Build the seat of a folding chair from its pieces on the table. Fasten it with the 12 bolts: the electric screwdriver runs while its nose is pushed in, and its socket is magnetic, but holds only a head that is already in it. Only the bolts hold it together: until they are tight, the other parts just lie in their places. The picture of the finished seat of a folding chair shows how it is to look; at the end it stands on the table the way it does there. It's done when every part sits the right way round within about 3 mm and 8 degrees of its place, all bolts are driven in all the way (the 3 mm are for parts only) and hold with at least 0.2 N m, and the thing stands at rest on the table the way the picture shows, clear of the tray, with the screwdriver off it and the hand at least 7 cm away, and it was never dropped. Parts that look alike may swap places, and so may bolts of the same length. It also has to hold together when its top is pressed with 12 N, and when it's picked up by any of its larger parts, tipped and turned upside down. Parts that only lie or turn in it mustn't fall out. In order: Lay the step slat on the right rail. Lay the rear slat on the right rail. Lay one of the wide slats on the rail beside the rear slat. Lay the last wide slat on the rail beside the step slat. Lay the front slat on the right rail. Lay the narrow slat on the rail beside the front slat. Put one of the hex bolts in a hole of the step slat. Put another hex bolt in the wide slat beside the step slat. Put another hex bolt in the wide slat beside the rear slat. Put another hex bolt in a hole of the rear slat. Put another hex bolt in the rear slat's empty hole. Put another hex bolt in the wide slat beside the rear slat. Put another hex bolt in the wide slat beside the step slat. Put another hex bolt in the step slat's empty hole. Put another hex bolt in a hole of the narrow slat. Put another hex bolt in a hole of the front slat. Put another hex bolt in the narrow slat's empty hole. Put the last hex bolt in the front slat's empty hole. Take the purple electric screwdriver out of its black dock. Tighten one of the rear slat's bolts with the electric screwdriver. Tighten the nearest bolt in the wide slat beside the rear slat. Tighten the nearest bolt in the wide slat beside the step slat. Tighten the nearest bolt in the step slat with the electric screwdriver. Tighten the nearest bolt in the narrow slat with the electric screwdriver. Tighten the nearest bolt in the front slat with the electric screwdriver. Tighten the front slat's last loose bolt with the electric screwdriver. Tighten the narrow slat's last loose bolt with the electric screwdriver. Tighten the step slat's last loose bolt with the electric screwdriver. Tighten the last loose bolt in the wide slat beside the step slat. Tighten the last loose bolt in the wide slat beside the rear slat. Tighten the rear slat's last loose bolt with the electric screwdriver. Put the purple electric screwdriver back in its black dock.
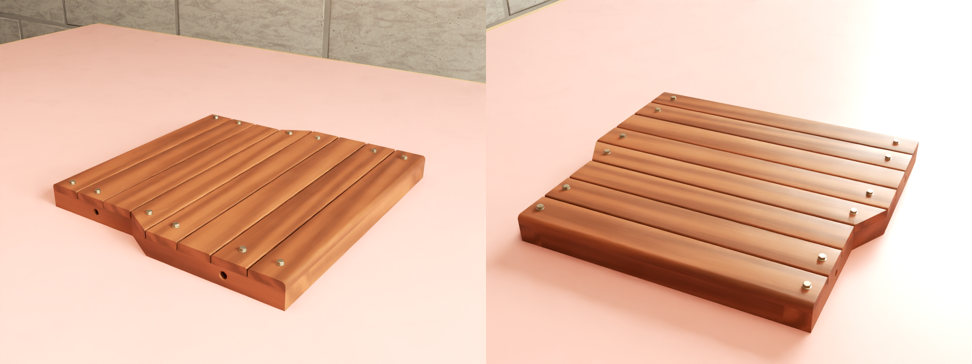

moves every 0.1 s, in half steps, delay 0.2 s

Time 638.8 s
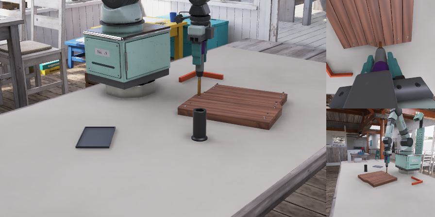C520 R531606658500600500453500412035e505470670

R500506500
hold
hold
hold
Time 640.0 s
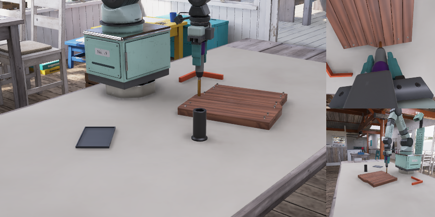C520 R530606658500600501453501412035e506471669

hold
R500506500
hold
hold
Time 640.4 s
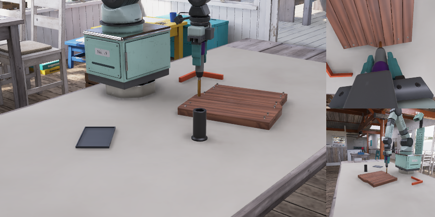C520 R530606658500600501453501412035e506471669

hold
hold
hold
hold
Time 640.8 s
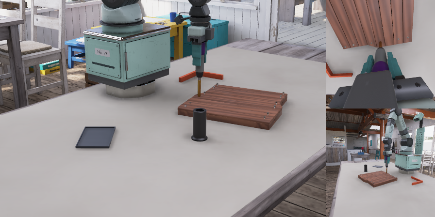C520 R531606658500600500453500412035e506471669

R498506498
hold
hold
hold
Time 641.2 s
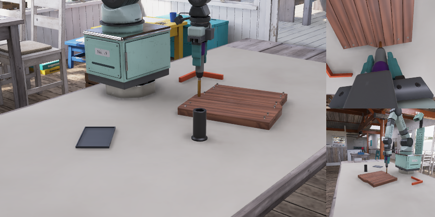C520 R530607658500600501453500412035e506471669

hold
hold
R500506500
hold
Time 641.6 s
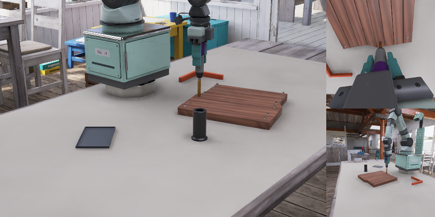C520 R530607658500600501453501412035e506471669

hold
hold
hold
hold
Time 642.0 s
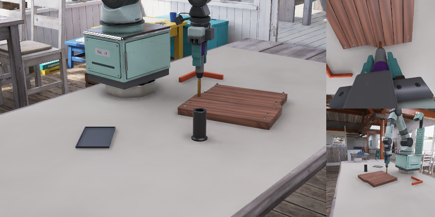C520 R531607658500600500453500412035e506471669

hold
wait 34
R498502498
R500498498500498500500e505500508
R500494498498494500500
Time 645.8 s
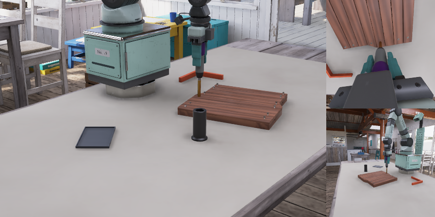C520 R531607658500600500453500412035e506471669

R500490500498492500500
R498488500498494500500
R500480500
R502480504
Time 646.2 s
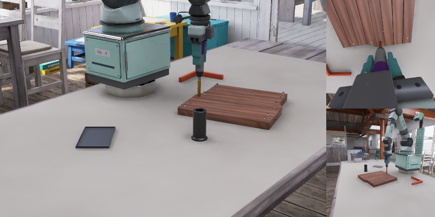C520 R530605658500600500457500410035e506470671

R509484511500502500500
R518490523500504500500
R524496532500506500500
R527502534500506500500
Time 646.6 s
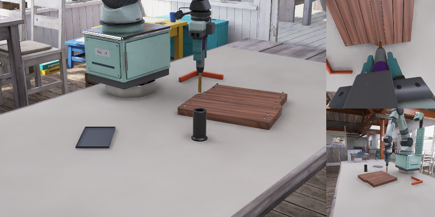C520 R532602660500600500456499410035e503468673

R518504523
hold
hold
R500500500
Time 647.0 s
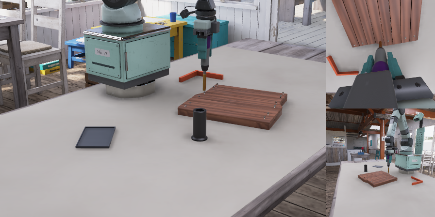C520 R536603665499600499453499412035e507469677

hold
R500500502
hold
hold
hold
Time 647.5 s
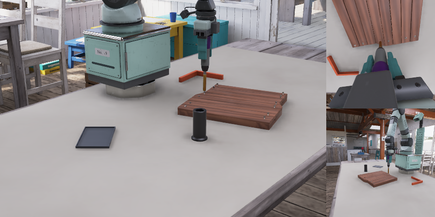C520 R536603666500600500453499411035e507469677

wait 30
R500500500
R500504500
R500506500
R500506500
R500506500
R500508500500502500500
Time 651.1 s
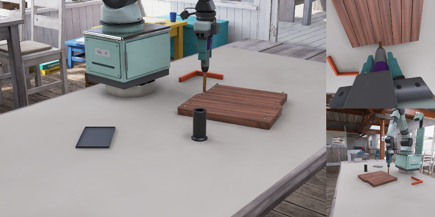C520 R536604666500600500453499411035e508469677

R500506498
R500506498
hold
hold
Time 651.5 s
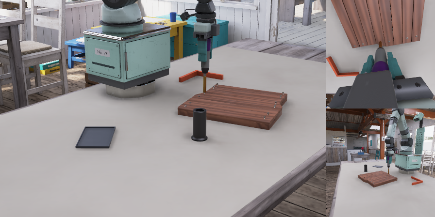C520 R536605666500600500453500412035e509470676

hold
R500506498
hold
hold
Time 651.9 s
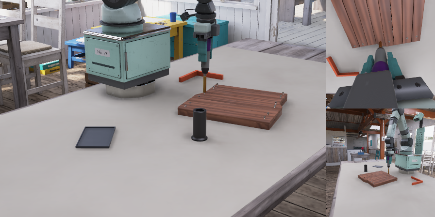C520 R536605666500600500453500412035e509470676

hold
hold
R500506500
hold
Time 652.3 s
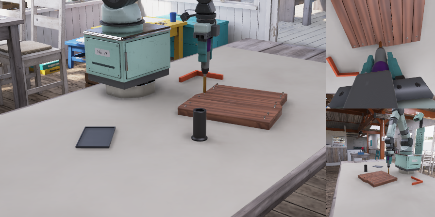C520 R536605666500600500453500412035e509470676

hold
hold
hold
hold
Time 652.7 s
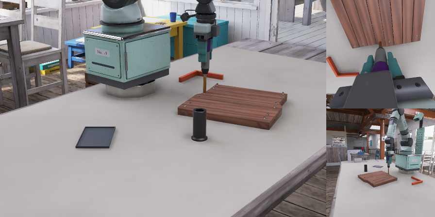C520 R536606666500600500453500412035e509470676

hold
hold
hold
R498506498
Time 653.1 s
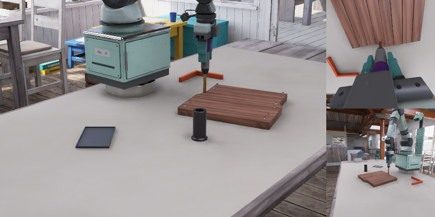C520 R536606666500600500453500412035e509471676

hold
hold
hold
hold
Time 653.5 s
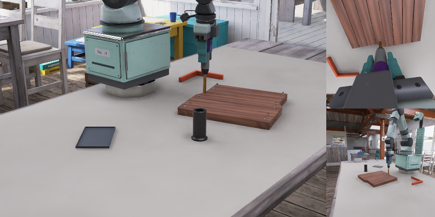C520 R536606666500600500453500412035e509471676

hold
R500506498
hold
hold
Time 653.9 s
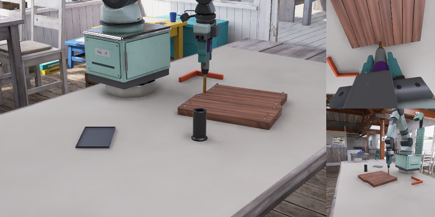C520 R536606666500600500453500412035e509471676

hold
hold
R500506500
hold
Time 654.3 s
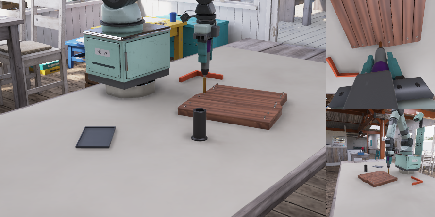C520 R536606666500600500453500412035e509471676

hold
hold
hold
R498506498
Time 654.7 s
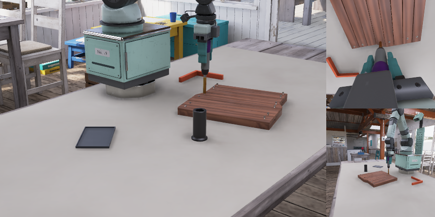C520 R536606666500600500453500412035e510471676

hold
hold
hold
hold
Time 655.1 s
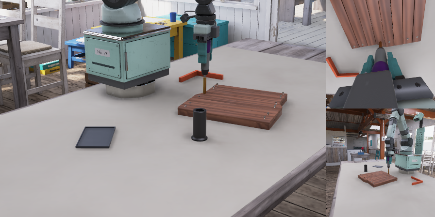C520 R536606666500600500453500412035e510471675

R500506500
hold
hold
hold
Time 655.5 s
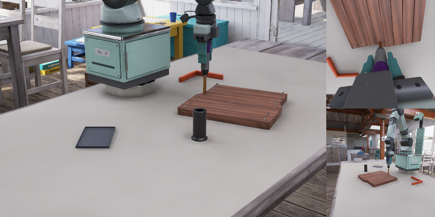C520 R536606666500600500453500412035e510471676

hold
R500506498
hold
hold
